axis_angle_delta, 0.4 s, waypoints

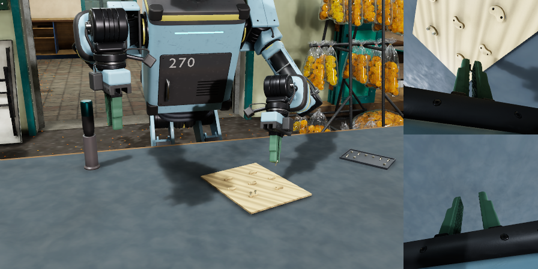R 681 -321 238, 1 0 -100, 96 27 1, 26. L 583 114 70, 45 -20 -87, -55 71 -44, 6. Base. Camera 1589 -350 513, -92 23 -32, 24 97 0

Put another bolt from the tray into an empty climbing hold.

right position: 0.0 0.0 0.0; rotation: 0.19 0.25 0.95 0.1
left position: 1.8 -8.5 -0.9; rotation: 0.64 0.04 -0.77 26.3; gripper: 0.5
